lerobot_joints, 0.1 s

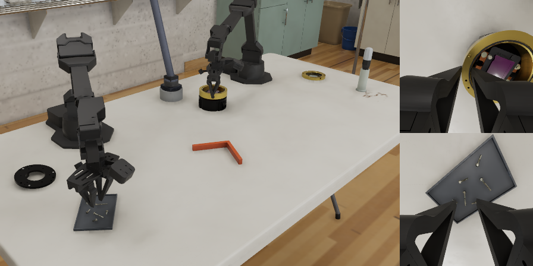R joints -26 31 78 0 72 -43, 494 -685 50, -2 1 -100, -29 96 2, 30. L joints 70 25 82 0 73 -68, 221 29 81, -1 0 -100, -68 73 0, 14. Camera 1310 -1138 703, -63 63 -45, 70 71 2
{"right_j1.pos": -26.3, "right_j2.pos": 31.3, "right_j3.pos": 78.0, "right_j4.pos": -0.1, "right_j5.pos": 72.3, "right_j6.pos": -43.3, "right_grip.pos": 46, "left_j1.pos": 69.7, "left_j2.pos": 25.4, "left_j3.pos": 81.7, "left_j4.pos": 0.4, "left_j5.pos": 72.9, "left_j6.pos": -67.6, "left_grip.pos": 21}

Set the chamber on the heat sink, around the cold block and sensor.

{"right_j1.pos": -26.3, "right_j2.pos": 31.3, "right_j3.pos": 78.0, "right_j4.pos": -0.1, "right_j5.pos": 72.3, "right_j6.pos": -43.3, "right_grip.pos": 47, "left_j1.pos": 69.8, "left_j2.pos": 25.4, "left_j3.pos": 81.7, "left_j4.pos": 0.3, "left_j5.pos": 72.9, "left_j6.pos": -68.0, "left_grip.pos": 15}
